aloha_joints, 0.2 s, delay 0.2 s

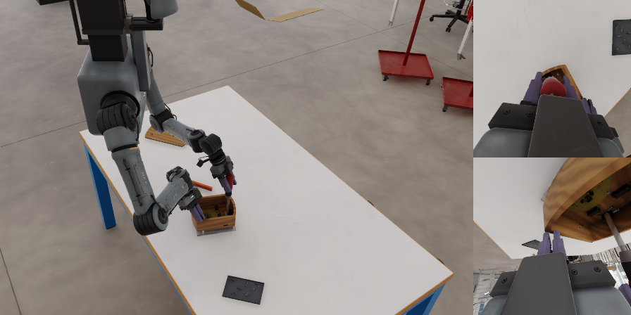R joints 21 40 -78 115 -37 -93 -30, 297 -182 868, 43 -32 -84, 59 80 0, 8. L joints 12 0 -52 100 7 -84 16, 426 -99 971, 37 -21 -90, -50 -87 -1, 39. Torso joints 569. Base. Camera 341 -1472 2277, 6 76 -64, 100 -6 3
[0.208, 0.002, -0.906, 1.740, 0.126, -1.464, 0.272, 0.42, 0.359, 0.702, -1.365, 2.002, -0.643, -1.631, -0.527, 0.09, 0.569, 0.000, 0.000, 0.000]

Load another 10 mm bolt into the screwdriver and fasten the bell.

[0.201, 0.009, -0.910, 1.736, 0.128, -1.444, 0.275, 0.00, 0.366, 0.702, -1.375, 1.995, -0.645, -1.622, -0.519, 0.09, 0.568, 0.000, 0.000, 0.000]
